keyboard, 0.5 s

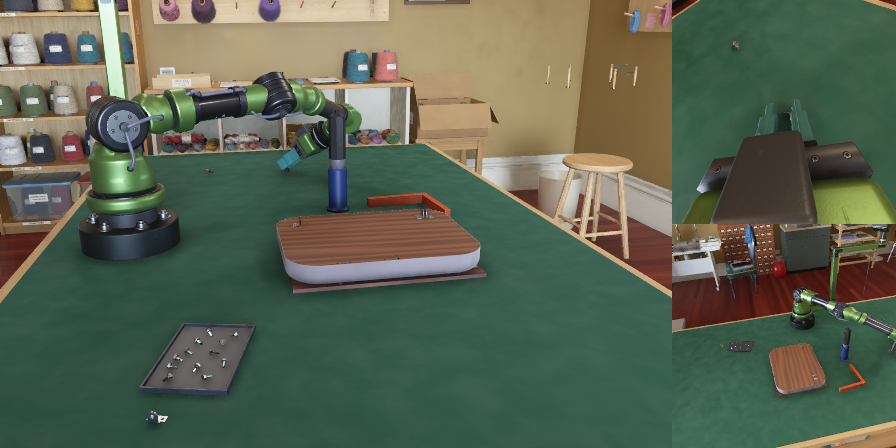R -134 347 1563, -72 57 39, 47 0 88, 22. Camera 375, 0 32 95, 100 1 0

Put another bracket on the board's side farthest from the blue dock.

> f8
